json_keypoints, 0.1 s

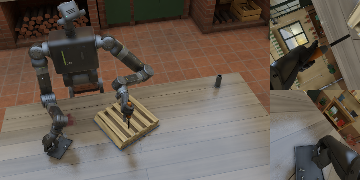R 471 -214 16, 1 2 -100, 35 -94 -1, 0, tips 18 41 105, 19 54 107, 7 44 66, -10 42 59, -21 41 53. L 504 315 251, 60 72 -35, -76 65 4, 0, tips 66 -96 78, 22 -30 72, 6 -28 61, -11 -27 54, -28 -39 69. Base. Camera 1534 164 1415, -72 10 -68, 18 98 -4
{"right": {"points": [469.7, -216.7, 136.1, 467.3, -205.0, 16.2, 474.3, -223.8, 15.9], "thumb": [18.3, 40.8, 105.5], "index": [19.4, 53.6, 107.4], "middle": [6.6, 44.2, 66.2], "ring": [-9.7, 42.2, 59.0], "little": [-21.2, 40.7, 53.4]}, "left": {"points": [432.1, 228.4, 292.8, 496.5, 321.4, 251.6, 511.7, 308.5, 250.9], "thumb": [65.8, -96.0, 78.0], "index": [21.6, -30.2, 71.5], "middle": [5.7, -28.3, 61.0], "ring": [-11.0, -26.7, 54.2], "little": [-27.7, -39.3, 69.1]}, "base": [0.0, 0.0, 0.000]}

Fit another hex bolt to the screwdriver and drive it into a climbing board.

{"right": {"points": [464.6, -223.6, 141.3, 459.9, -199.3, 23.5, 472.1, -215.0, 21.5], "thumb": [19.1, 45.0, 103.1], "index": [20.4, 48.8, 104.3], "middle": [6.5, 44.2, 64.0], "ring": [-10.7, 43.2, 56.0], "little": [-21.1, 41.7, 51.6]}, "left": {"points": [432.9, 181.0, 294.7, 502.7, 266.0, 245.6, 517.2, 252.2, 246.5], "thumb": [64.3, -95.4, 80.1], "index": [21.8, -29.4, 67.3], "middle": [5.6, -30.7, 58.9], "ring": [-11.1, -27.9, 50.6], "little": [-27.8, -39.6, 67.4]}}
